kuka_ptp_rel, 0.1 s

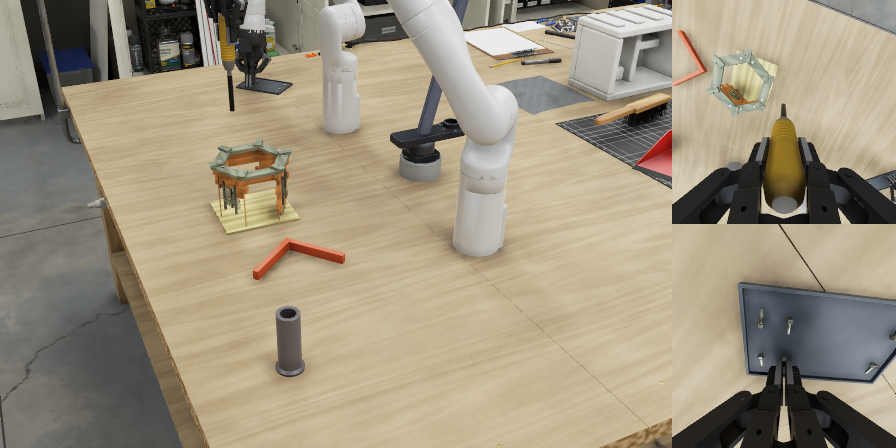R joints -81 43 1 106 -18 43 -36, 181 -718 30, 17 18 -97, -74 67 -1, 2. L joints 50 38 1 41 -1 100 -67, 424 -106 371, 0 -1 -100, 30 -95 1, 30. Camera 864 1395 827, -36 -78 -51, -91 42 0

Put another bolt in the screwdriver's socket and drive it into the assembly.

R: PTP_REL {A1 0.06, A2 -0.40, A3 0.07, A4 0.04, A5 0.06, A6 0.35, A7 -0.11}
R: GRIP(0.0)
L: PTP_REL {A1 -0.06, A2 0.00, A3 -0.14, A4 -0.01, A5 0.08, A6 0.01, A7 0.68}
L: GRIP(0.0)
